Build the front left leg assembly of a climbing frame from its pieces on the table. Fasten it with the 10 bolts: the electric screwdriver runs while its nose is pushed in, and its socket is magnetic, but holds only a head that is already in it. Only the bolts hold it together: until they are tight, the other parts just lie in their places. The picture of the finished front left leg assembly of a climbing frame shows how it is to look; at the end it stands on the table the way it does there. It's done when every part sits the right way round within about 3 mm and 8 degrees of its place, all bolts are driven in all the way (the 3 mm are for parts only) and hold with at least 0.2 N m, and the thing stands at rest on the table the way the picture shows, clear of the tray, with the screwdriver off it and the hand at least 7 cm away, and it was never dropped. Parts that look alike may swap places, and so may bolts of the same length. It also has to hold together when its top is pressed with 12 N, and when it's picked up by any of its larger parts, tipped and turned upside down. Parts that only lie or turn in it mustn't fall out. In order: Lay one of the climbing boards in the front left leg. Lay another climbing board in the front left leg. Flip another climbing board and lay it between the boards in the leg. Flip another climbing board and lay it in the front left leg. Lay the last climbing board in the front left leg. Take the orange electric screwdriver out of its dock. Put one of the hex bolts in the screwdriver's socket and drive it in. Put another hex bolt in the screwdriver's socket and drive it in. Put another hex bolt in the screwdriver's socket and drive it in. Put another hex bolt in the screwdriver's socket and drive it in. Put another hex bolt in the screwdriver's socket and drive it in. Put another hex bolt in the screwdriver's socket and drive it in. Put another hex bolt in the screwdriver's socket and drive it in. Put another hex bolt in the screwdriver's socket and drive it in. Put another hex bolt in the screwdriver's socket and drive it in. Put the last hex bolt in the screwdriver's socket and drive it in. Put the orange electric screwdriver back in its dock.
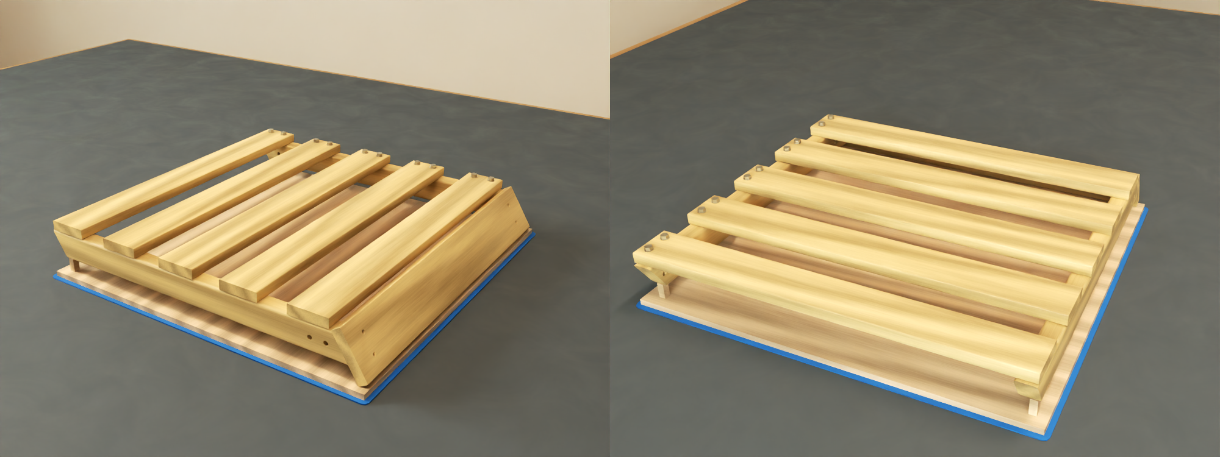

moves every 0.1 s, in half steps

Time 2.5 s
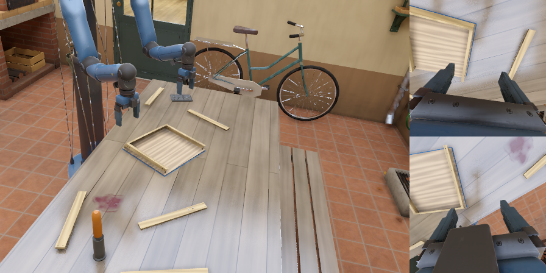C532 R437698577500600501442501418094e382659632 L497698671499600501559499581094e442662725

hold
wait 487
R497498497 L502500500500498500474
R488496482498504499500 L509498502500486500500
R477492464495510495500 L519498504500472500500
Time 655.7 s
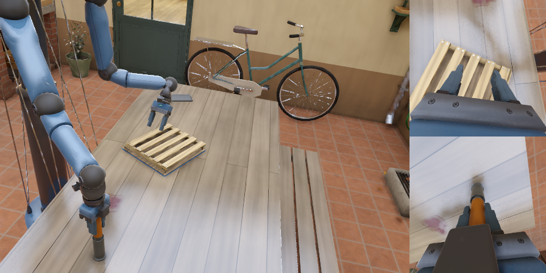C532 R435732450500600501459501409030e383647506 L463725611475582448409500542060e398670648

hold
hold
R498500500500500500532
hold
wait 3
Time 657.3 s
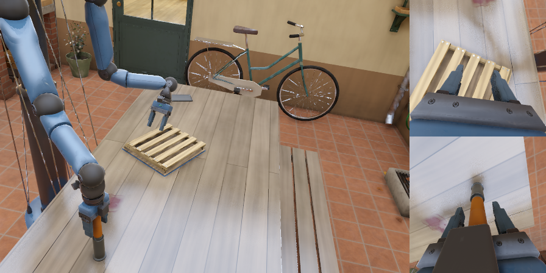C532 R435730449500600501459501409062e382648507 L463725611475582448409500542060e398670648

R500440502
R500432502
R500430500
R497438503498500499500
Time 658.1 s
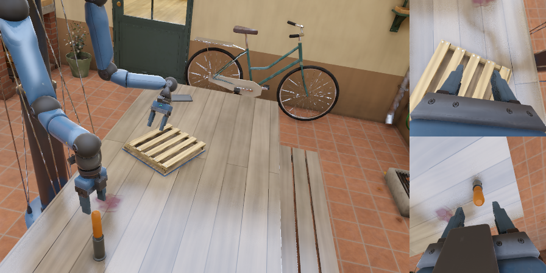C532 R434704451504600496459498409062e377654512 L463725611475582448409500542060e398670648

R499490502
hold
hold
hold
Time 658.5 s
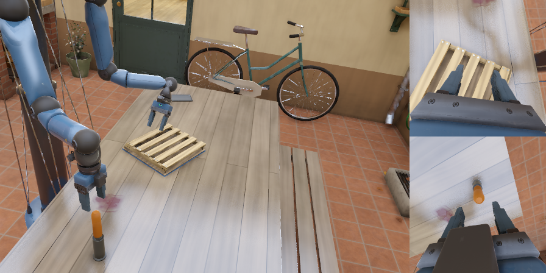C532 R434703451504600495459498409062e377655513 L463725611475582448409500542060e398670648

hold
hold
hold
hold
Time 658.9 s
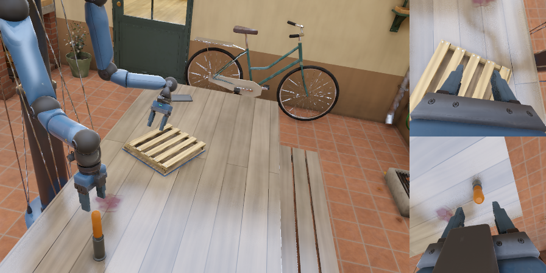C532 R434703451504600495459498409062e377655513 L463725611475582448409500542060e398670648

hold
hold
hold
hold
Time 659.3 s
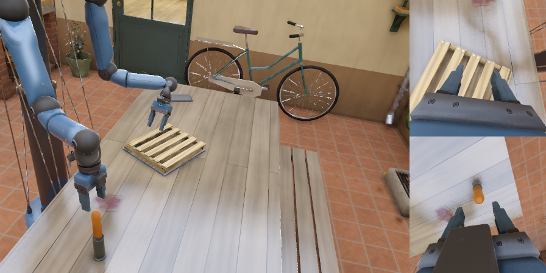C532 R434703451504600495459498409062e377655513 L463725611475582448409500542060e398670648

done
